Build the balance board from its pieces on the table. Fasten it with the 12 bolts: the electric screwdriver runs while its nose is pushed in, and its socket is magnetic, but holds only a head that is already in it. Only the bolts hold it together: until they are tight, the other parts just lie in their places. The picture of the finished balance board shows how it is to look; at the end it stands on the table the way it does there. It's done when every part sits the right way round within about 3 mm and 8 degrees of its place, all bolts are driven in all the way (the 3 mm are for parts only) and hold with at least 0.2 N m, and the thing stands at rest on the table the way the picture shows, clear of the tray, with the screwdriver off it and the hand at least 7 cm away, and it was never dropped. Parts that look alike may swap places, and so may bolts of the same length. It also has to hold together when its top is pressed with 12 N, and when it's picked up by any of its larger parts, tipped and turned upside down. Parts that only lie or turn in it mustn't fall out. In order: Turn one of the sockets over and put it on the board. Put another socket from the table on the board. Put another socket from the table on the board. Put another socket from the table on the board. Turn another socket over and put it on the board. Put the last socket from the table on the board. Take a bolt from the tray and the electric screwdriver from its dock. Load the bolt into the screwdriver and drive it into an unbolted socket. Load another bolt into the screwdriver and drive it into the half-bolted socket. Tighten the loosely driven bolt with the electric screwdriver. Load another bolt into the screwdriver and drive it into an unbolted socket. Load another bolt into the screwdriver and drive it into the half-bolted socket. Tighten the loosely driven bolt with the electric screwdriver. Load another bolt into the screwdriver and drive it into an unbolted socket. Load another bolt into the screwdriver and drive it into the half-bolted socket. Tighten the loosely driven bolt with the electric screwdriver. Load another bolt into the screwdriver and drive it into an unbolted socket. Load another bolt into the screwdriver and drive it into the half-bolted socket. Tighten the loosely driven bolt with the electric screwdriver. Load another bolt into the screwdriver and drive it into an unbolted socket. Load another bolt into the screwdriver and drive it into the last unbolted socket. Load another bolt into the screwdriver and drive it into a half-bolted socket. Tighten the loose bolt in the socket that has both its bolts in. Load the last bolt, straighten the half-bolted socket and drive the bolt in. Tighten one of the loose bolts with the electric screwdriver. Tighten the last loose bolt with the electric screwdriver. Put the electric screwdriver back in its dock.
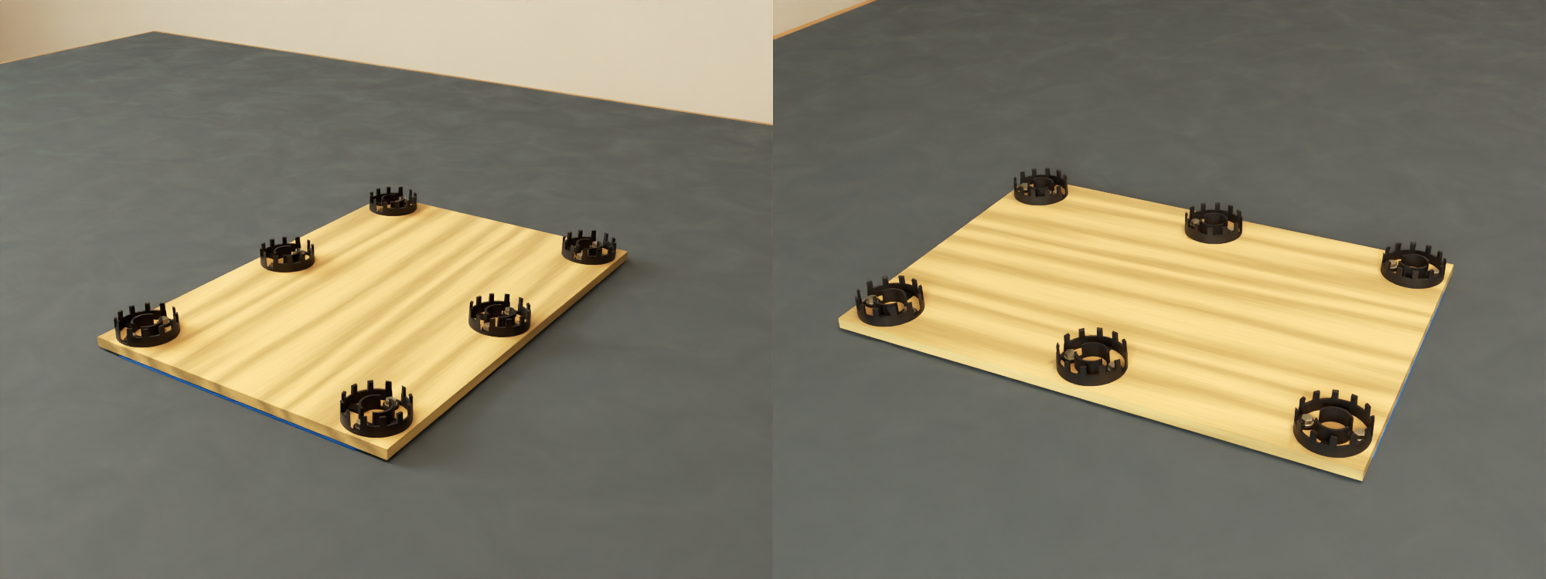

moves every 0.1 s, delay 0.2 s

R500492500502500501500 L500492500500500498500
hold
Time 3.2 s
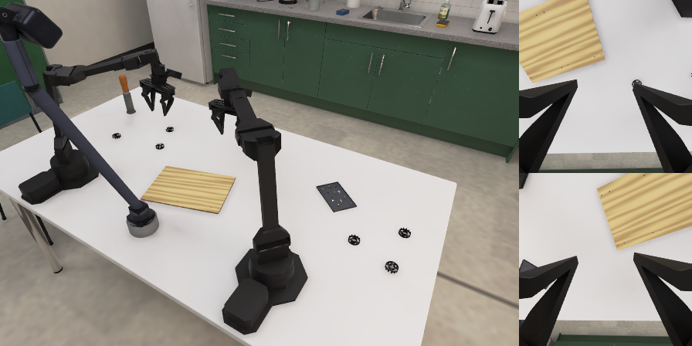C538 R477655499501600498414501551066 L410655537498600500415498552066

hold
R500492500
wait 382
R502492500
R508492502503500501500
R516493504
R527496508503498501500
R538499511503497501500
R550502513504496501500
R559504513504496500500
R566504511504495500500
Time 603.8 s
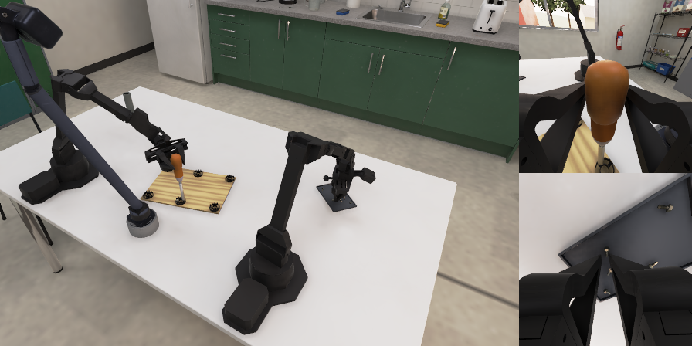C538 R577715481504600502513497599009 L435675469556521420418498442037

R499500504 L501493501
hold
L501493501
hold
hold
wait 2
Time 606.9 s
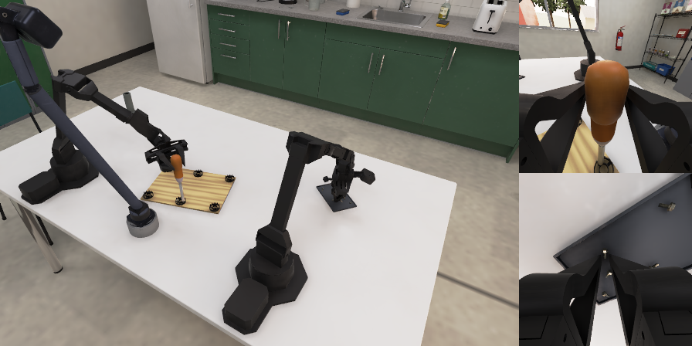C538 R577716481504600502513497599009 L435676469556521420418497442037

hold
R499496504 L507484502
R498494505 L507485502
R498493505 L507486501
R499492506 L507487501
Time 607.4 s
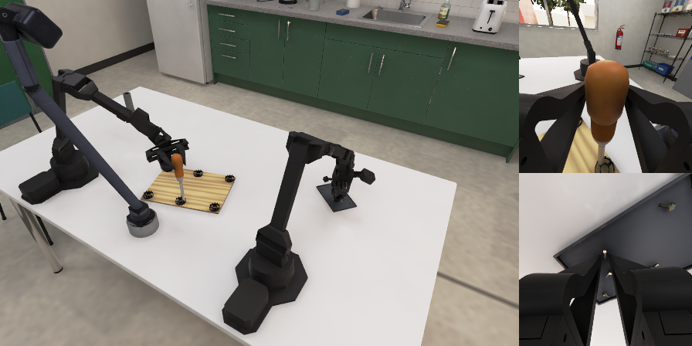C538 R577716481504600502513497599009 L436675469556521420418497443037

R499491507
R500490507
hold
hold
hold
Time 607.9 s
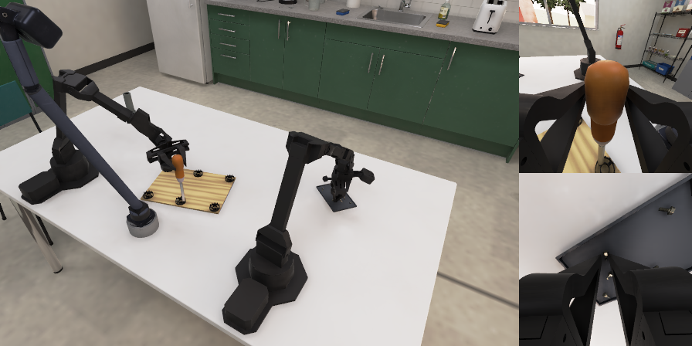C538 R576715481503600501513498599009 L436676469556521420418496442037

hold
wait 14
L505484500
L502484499
L499485497
L500486498
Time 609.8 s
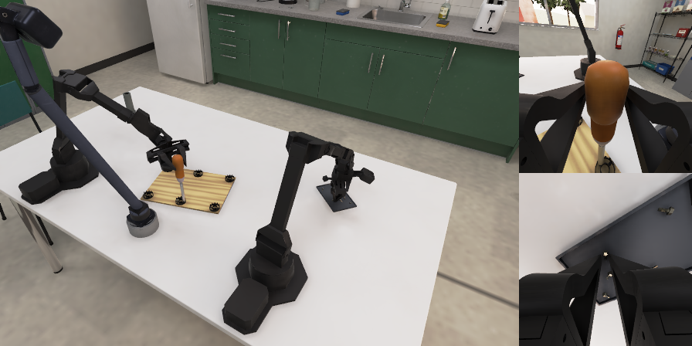C538 R576715481503600501513498599009 L436676469556521420418496442037

L501488499
R503493506 L500489499
R504494506 L499490499
R505495505 L498491499
R505496505 L498492499
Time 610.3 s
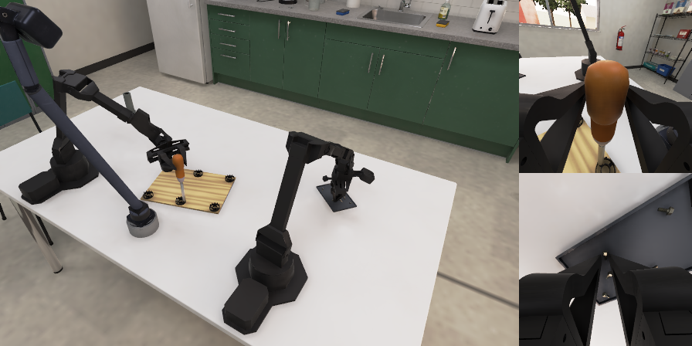C538 R576715481503600501513498599009 L436676470556521420419496442037

R506496505 L498493499
hold
hold
hold
hold
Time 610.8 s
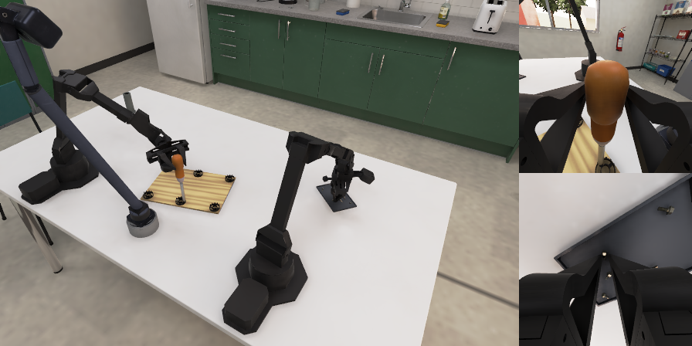C538 R576716482504600502513498599009 L436676469557519420419497442037

hold
hold
hold
hold
hold
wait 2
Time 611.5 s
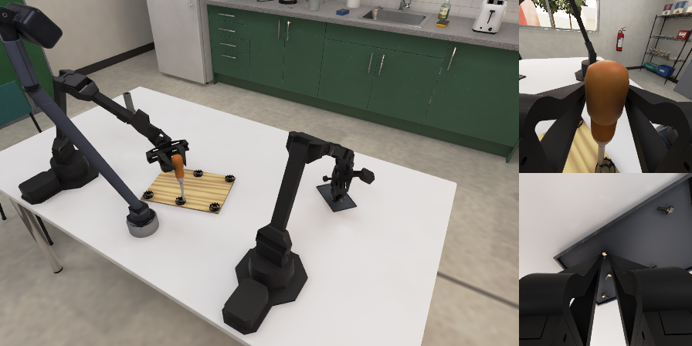C538 R576716482504600502513498599009 L436676469557519420419497442037

hold
hold
hold
hold
hold
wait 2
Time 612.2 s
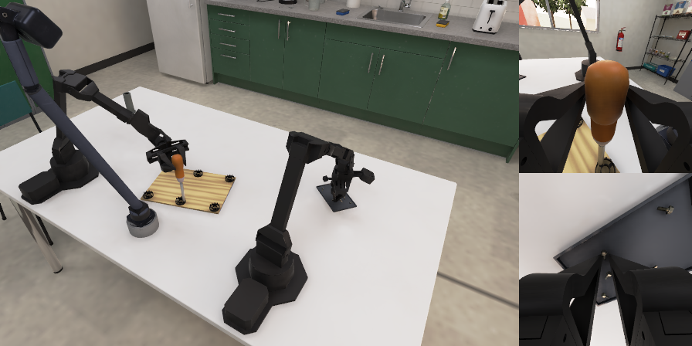C538 R576716482504600502513498599009 L436676469557519420419497442037

hold
hold
hold
hold
hold
hold
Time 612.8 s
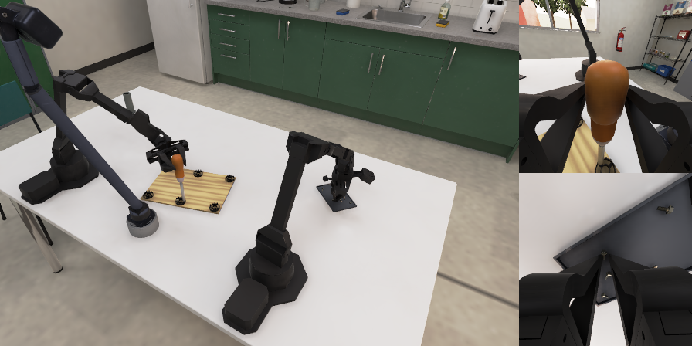C538 R576716482504600502513498599009 L436676469557519420419497442037

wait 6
R505494504502500499491 L499491498
L503487497
L506481495
L505478496
L502476496
L500475497
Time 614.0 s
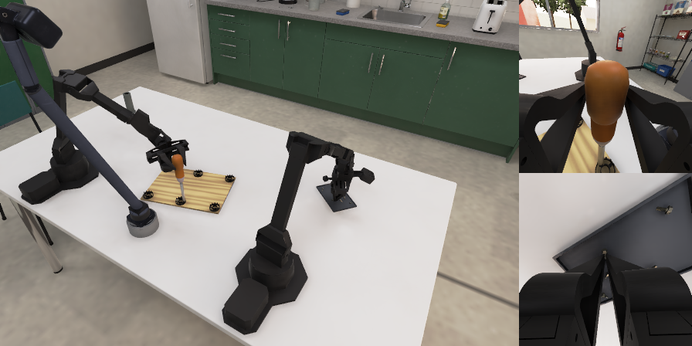C538 R576716482503600502513498599002 L436676469557520420419496442037

L499476498
L498480497
L496485497
L495490497
L495492497
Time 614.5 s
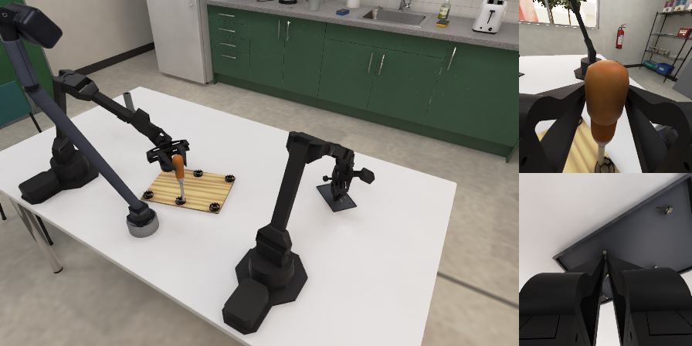C538 R576716482503600502513498599002 L436676469556522420419496442037

L497492497
L498492498
hold
L499493498
L499494498
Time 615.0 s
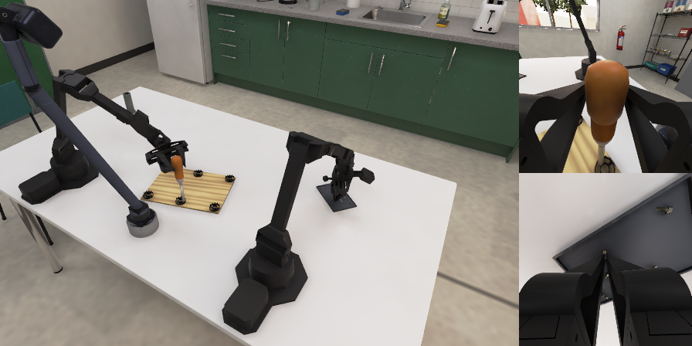C538 R576716482503600502513498599002 L435677469557520420419498442037

hold
hold
hold
hold
hold
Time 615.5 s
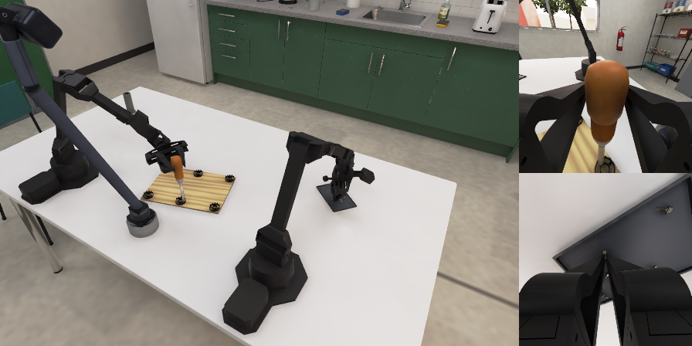C538 R576716482503600502513498599002 L435677469557520420419498442037

hold
hold
hold
hold
hold
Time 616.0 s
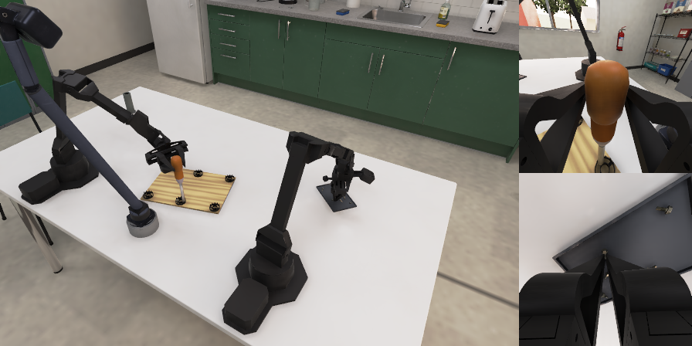C538 R576716482503600502513498599002 L435677469557520420419498442037

hold
hold
hold
hold
hold
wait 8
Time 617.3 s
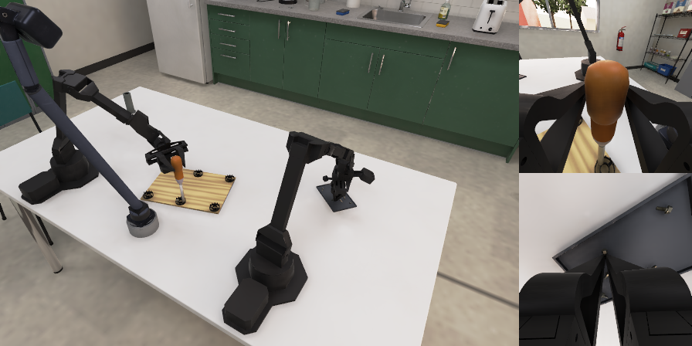C538 R576716482503600502513498599002 L435677469557520420419498442037

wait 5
L501491498
L505487498
L507483498
L507481499
hold
L505481500
L505483500
L506485501
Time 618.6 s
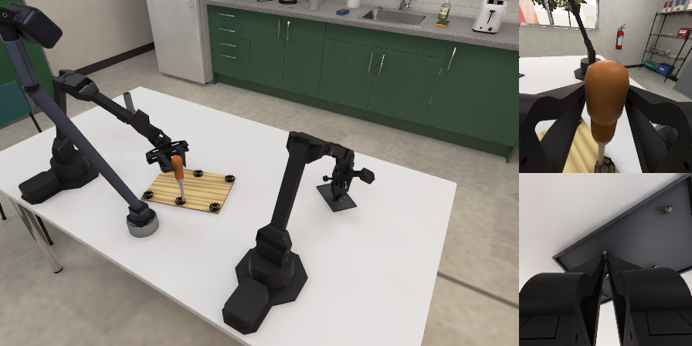C538 R576716482503600502513498599002 L436677469556521420418497442037

L505486501
L503487501
L502487501
L500488501
hold
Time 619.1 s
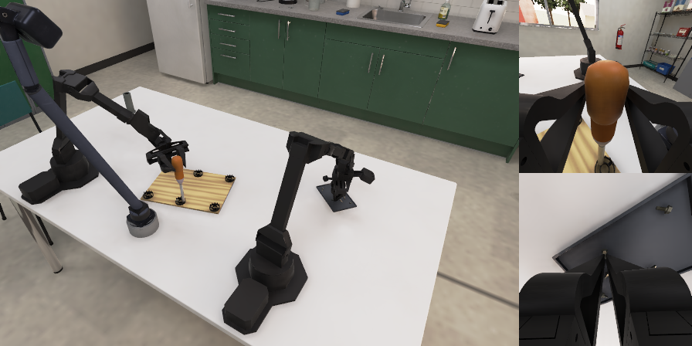C538 R576716482503600502513498599002 L436677469556521420418497442037

L499489501
hold
L500488501
hold
L500488501
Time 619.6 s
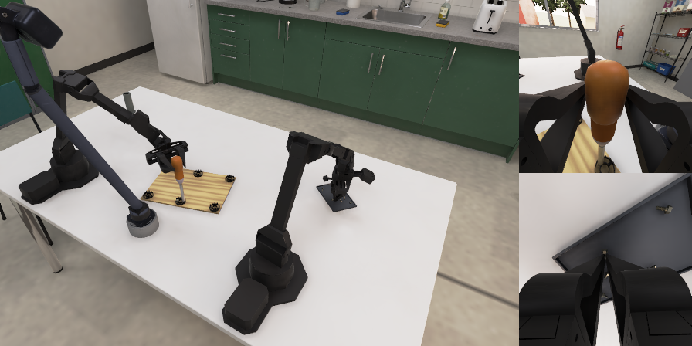C538 R576716482503600502513498599002 L435677469556521420418497442037

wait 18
R505487504502500498500 L500492500499500498500
R505478505503500497500 L500496499500500499500
R503469507504500497500 L499500499500500500500
R499461511505500497500 L498504499501500500500
R492457516506500498500 L497508500501500501500
R483459522507500499500 L496512500502500502500
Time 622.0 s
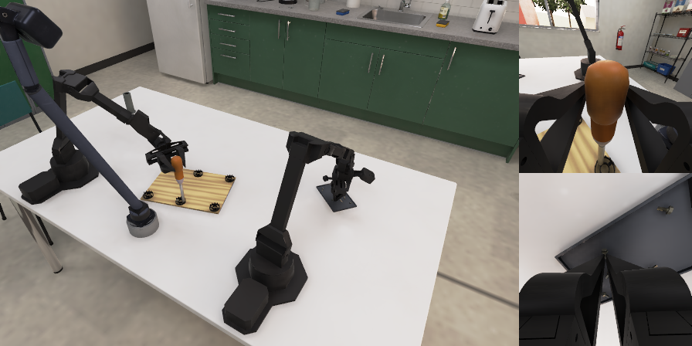C538 R576714481503600501513499599002 L435677469556520420418497442037

R470466527508500501500 L497512500
R457474530509499503500 L497511501
R446481533510499505500 L497511501
R436485534510499506500
R431487533510500507500 L497511502
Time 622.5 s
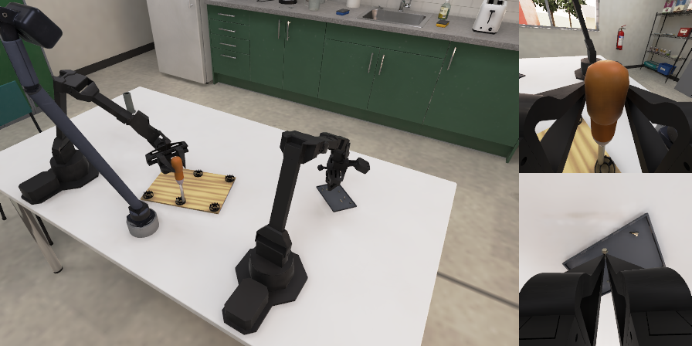C538 R567705488500600507514493599002 L435678469556520420419497442037

R429487532509500508500
R427488528509500509500 L498510502
R426489525508500509500
R425489520508500509500 L498510502
R423489516507500510500
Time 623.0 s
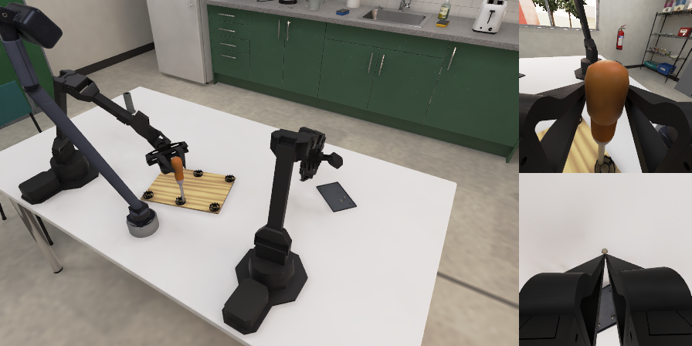C538 R543705499490598514515487598002 L435678469556520420419497442037

R423488511507501511500 L497509501
R424488507506501511500
R424488501505501511500
R423488497504501511500
R423487492503502512500
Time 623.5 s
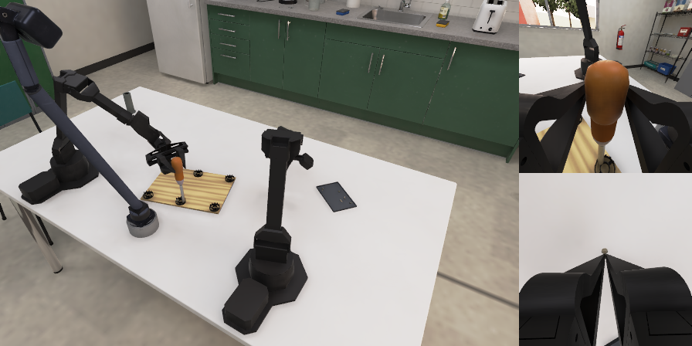C538 R511705504475595520518484597002 L435678469556521420419497442037

R423485489502502512500 L497509501
R425484484501502513500
R427483481500502513500 L498510502
R429485478500502512500 L497510502
R431488477499502512500 L497509502
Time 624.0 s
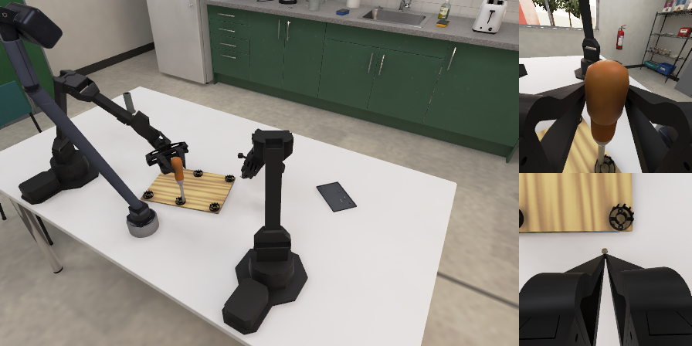C538 R482703500461590520522488597002 L435678469556521420419497442037

R437495478498502510500
R444502480497502509500 L497509502
R453508488498501506500
R461514495499500505500
R470517501 L497510502
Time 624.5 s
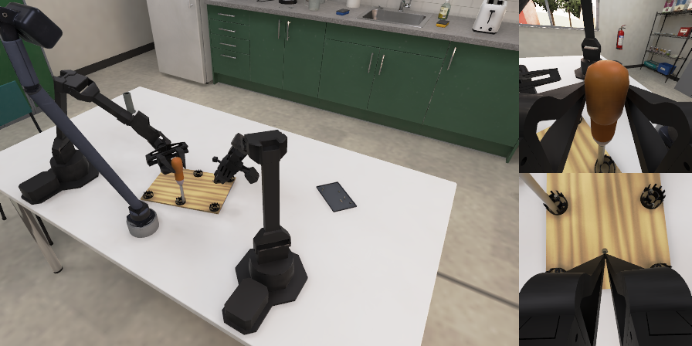C538 R457703491450585517525495597002 L435678469556521420419497442037

R478516505502500502500
R484512506 L497510502
R488507506 L497510502
R492503503502500501500
R496502501501499500500 L497510502
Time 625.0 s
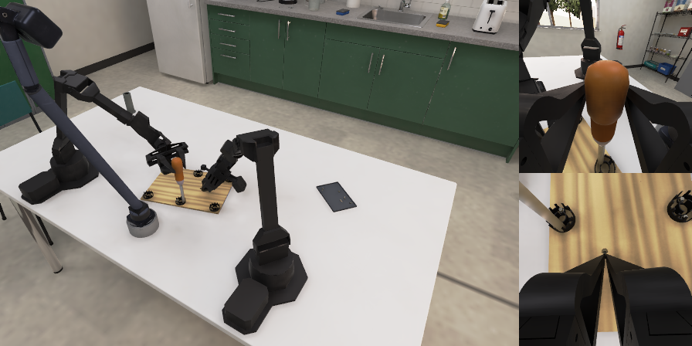C538 R449711490448584516526497597002 L435679469556521420419497442037

R498501499
R498500498500499500500
hold
R498499499
hold
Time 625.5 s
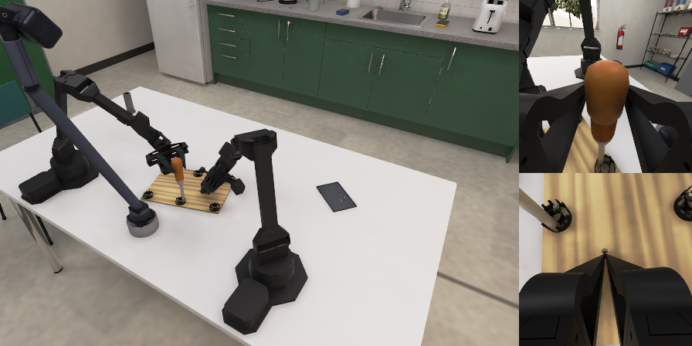C538 R448714490449584516526497597002 L435679469556521420419497442037

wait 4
L498507502
L500494502501500499500
L502482502500500496500
L502475501499500495500
L503470501
L504466501498499495500
L504460501
L503454501
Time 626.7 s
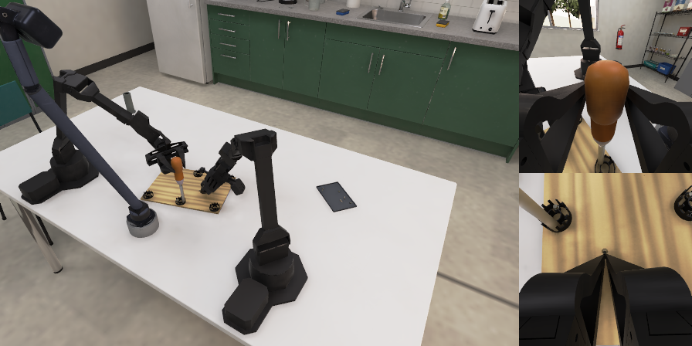C538 R448714490449584516526497597002 L435678469556521420418498442037

L503451501497499493500
L503456501
L503461501
L503465501
hold
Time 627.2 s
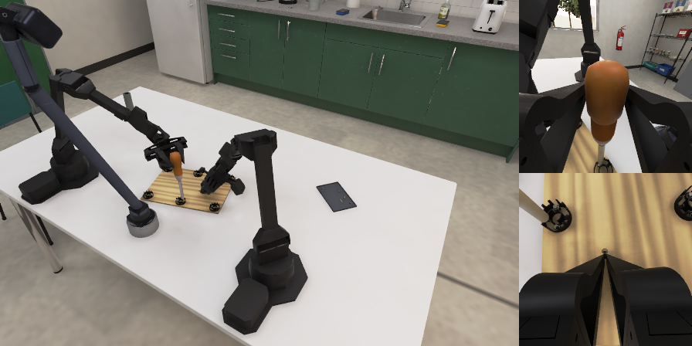C538 R448714490449584516526497597002 L435672469557521420419497442037

hold
L504470501
hold
hold
hold
hold
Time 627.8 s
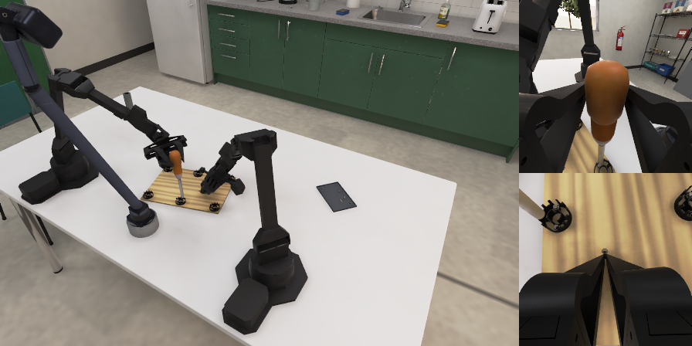C538 R448714490449584516526497597002 L435671469557521420419498442037

hold
hold
hold
hold
hold
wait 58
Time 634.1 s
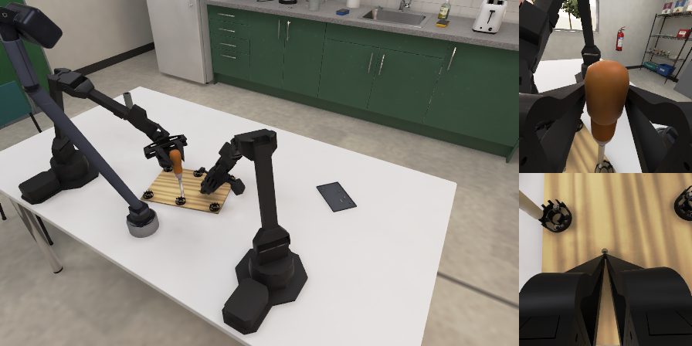C538 R448714490448584516526497597002 L435671469557520420419498442037

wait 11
L498476499
L493478497498500496500
L489478496499500496500
L486479495
L486479495
L487482496499501496500
L491488499499500497500
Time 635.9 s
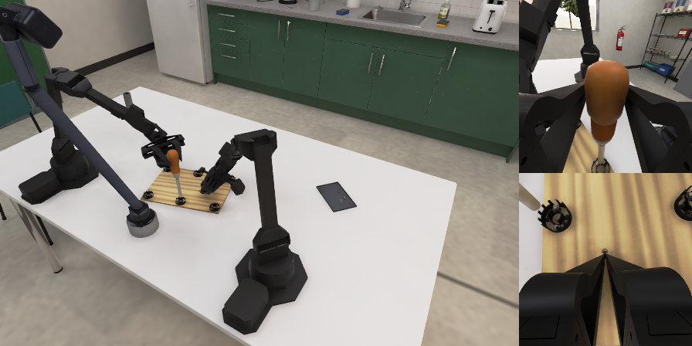C538 R448714490448584516526497597002 L432671469557521421419498441037

L495496503499500498500
L498496503
L500494504498500498500
hold
hold
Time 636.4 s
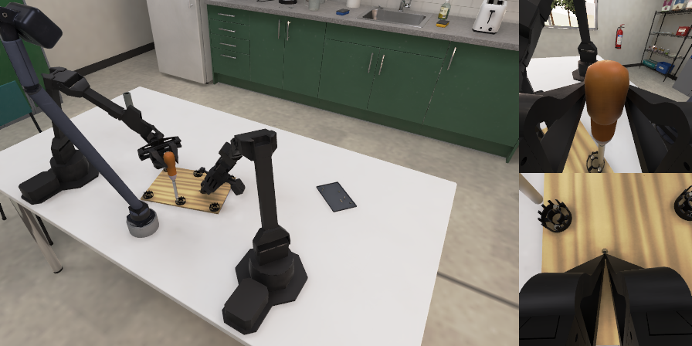C538 R448714490448584516526497597002 L430672469556522420419498442037

hold
hold
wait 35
L501492502
L500495503
L498497504
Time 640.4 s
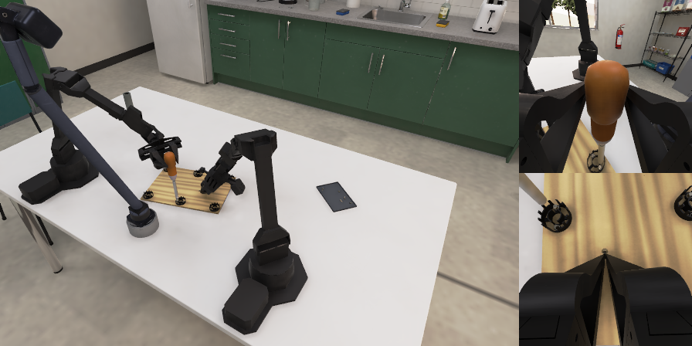C538 R448714490448584516526497597002 L430673469556522420419497442037

L498499505
L499497504
L501495503
L502493502
L503492501
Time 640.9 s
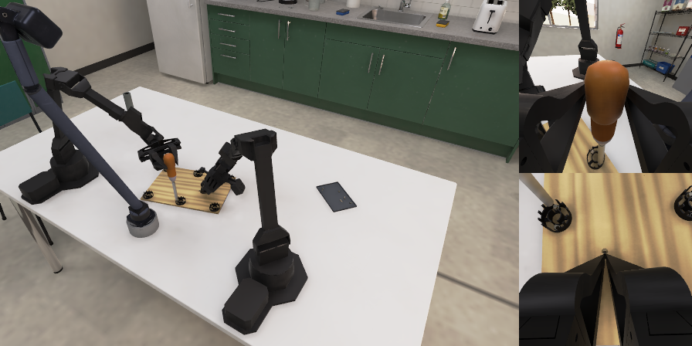C538 R448714490448584516526497597002 L429675470556522420419497442037

hold
L503491501
hold
hold
hold
hold
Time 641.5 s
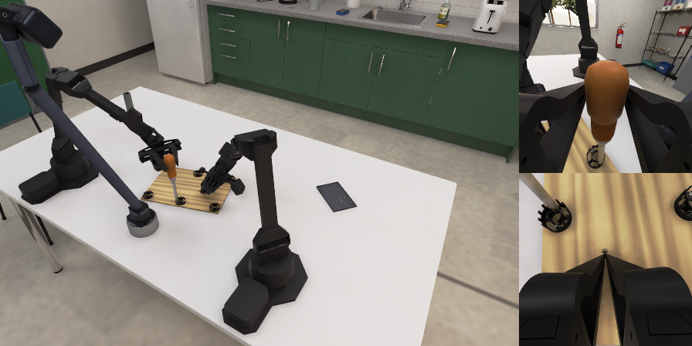C538 R448714490448584516526497597002 L429676470556522420419497442037

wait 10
L502490502
L501492503
hold
L502493502
L502493502
L501493501
L501493501
L501493501
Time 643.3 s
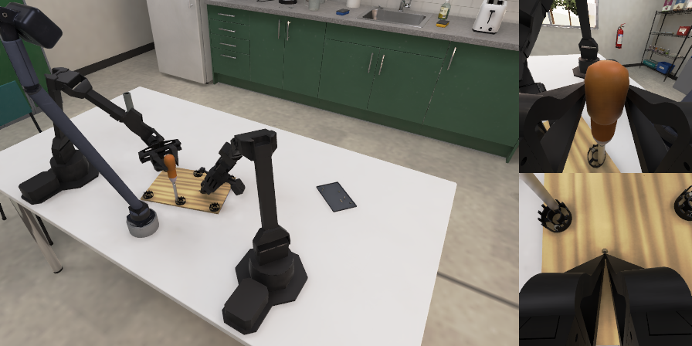C538 R448714490448584516526497597002 L429677470556522420419497442037

L501493501
hold
hold
hold
hold
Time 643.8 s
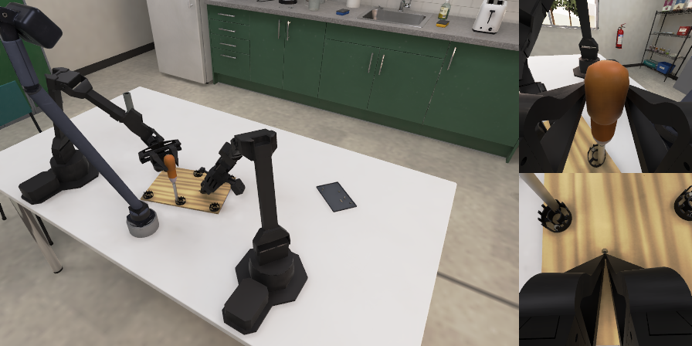C538 R448714490448584516526497597002 L429677471556522420419497442037

hold
hold
hold
hold
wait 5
L500494501
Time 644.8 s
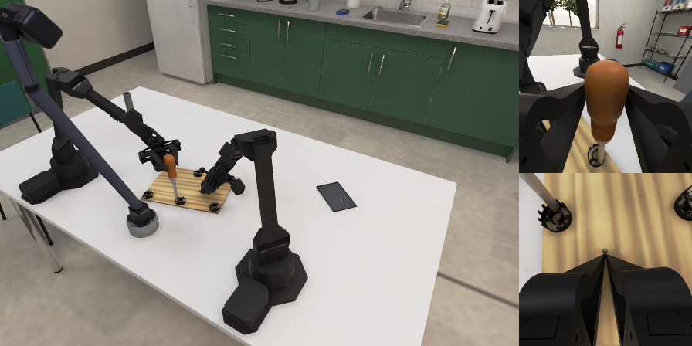C538 R448714490448584516526497597002 L429677471556522420419497442037

L500496501500499499500
L499499501
L499503502501500500500
L498506501
L497509501502501501500
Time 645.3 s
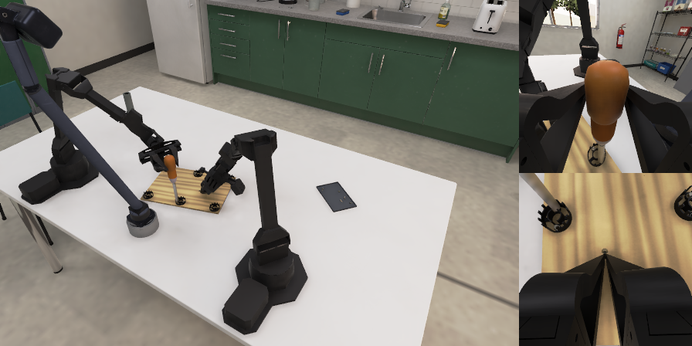C538 R448714490448584516526498597002 L429678471557522421419497441037

L497510501
L497509501502500502500
L497509502
L498509502
hold
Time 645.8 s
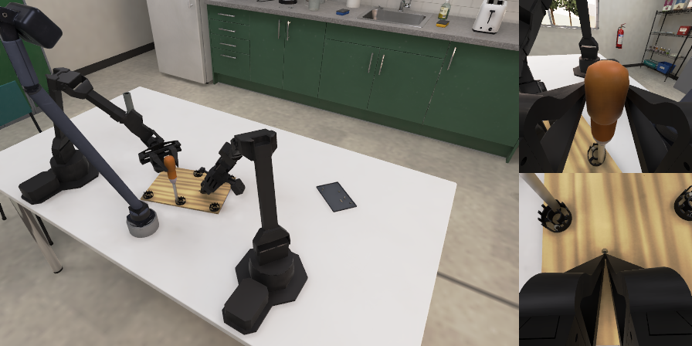C538 R448714490448584516526498597002 L429678471556522420419497442037

L498510502
hold
hold
hold
L497510502
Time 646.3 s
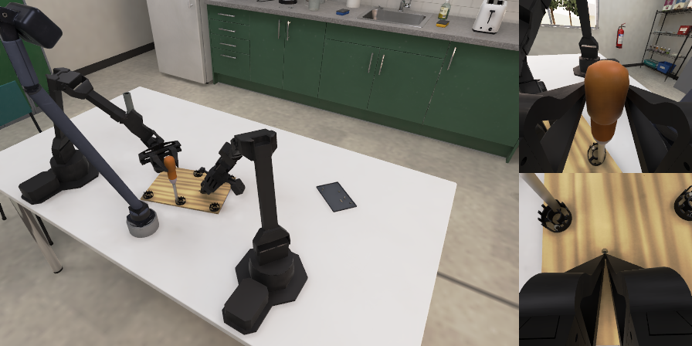C538 R448714490448584516526498597002 L429678471556522420419497442037

hold
hold
hold
hold
hold
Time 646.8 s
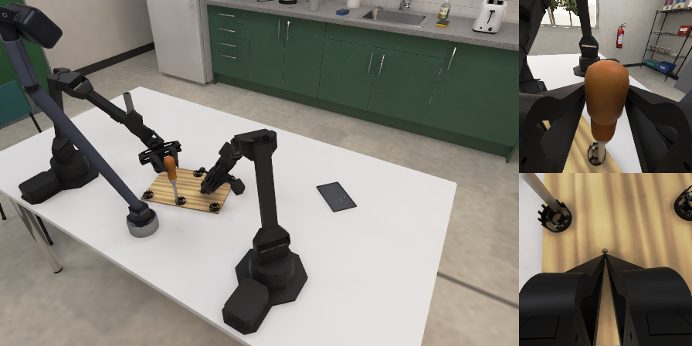C538 R448714490448584516526498597002 L429679471556522420419497442037

hold
hold
L497509502
hold
hold
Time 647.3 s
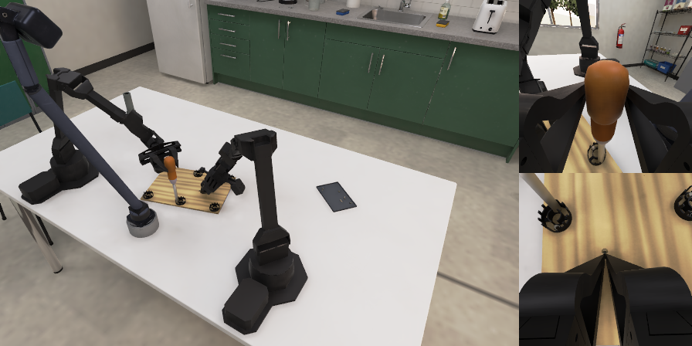C538 R448714490448584516526498597002 L429679471557522420419497442037

L497510502
hold
hold
L498510502
hold
hold
L498510502
hold
L498510501
hold
L498510501
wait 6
L499504501501500501500
L501491500500500498500
L503480500500500496500
L504474500499499495500
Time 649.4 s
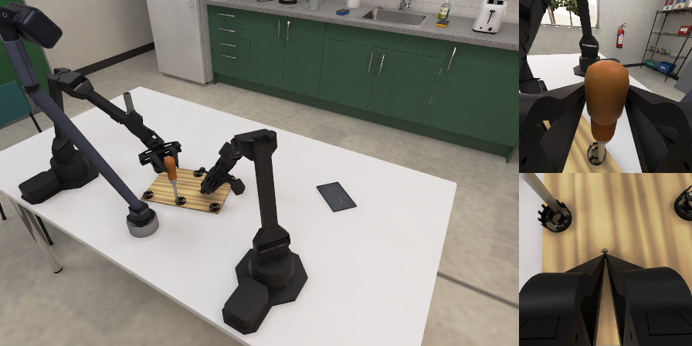C538 R448714490448584516526498597002 L429679471557522420419497442037

L505471500
L506467500
L505461500498499494500
L504455500
L503454500
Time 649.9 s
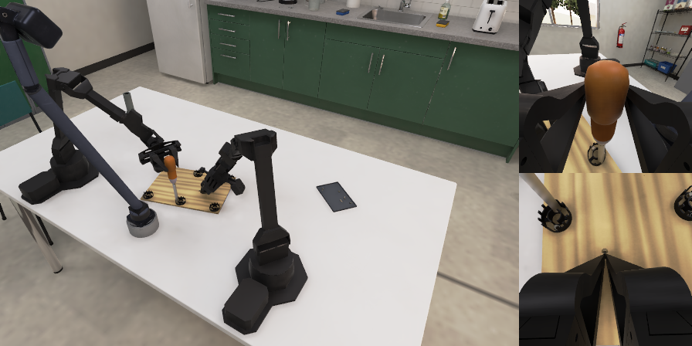C538 R448714490448584516526498597002 L429678471557523421419497441037

L504458500
L504463500
hold
hold
hold
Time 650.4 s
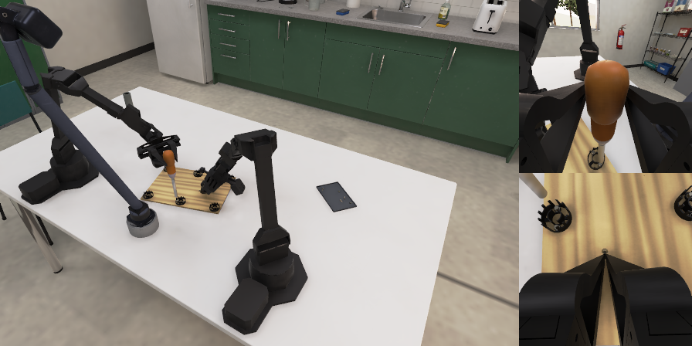C538 R448714490448584516526498597002 L429672471557522421419497441037

hold
hold
hold
hold
hold
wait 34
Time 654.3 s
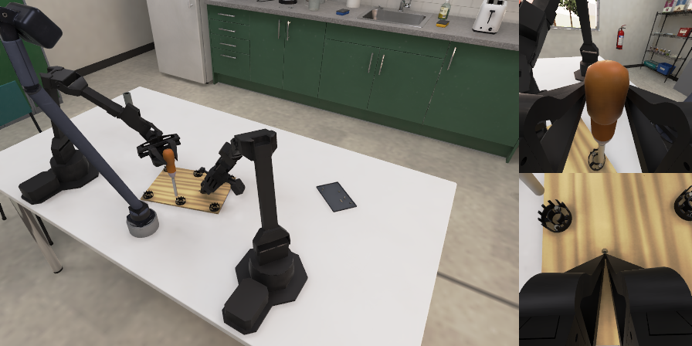C538 R448714490448584516526498597002 L429671471557522421419498441037

R499494500501500500500 L504472500
R500486502502500501500 L504469501
R500478505503501502500 L506461505497500493500
R498470508503501504500 L508452510496500492500
R495463510504501508500 L510442517495500491500
R492460512504501511500 L513433524494500490500
R488462513504501515500 L513427532494501490500
R483467513503501518500 L512424538495502490500
